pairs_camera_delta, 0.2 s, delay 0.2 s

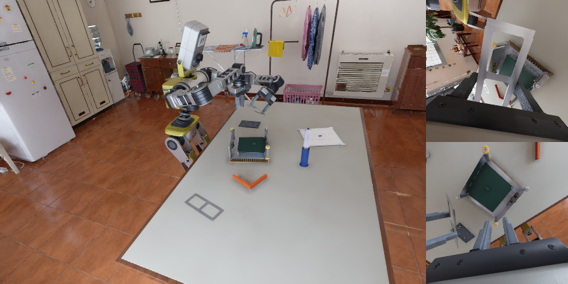R 156 -209 1411, 10 85 51, -73 41 -54, 25. L 277 -212 1538, -61 79 7, 77 57 28, 81. Base. Camera 873, -9 -85 -52

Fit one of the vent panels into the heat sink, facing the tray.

R: position x=-14 y=-11 z=-2 rotation rx=-0.4 ry=-4.0 rz=-1.9 grip=+4 | L: position x=-64 y=+29 z=-60 rotation rx=-6.3 ry=-27.6 rz=+14.0 grip=-12
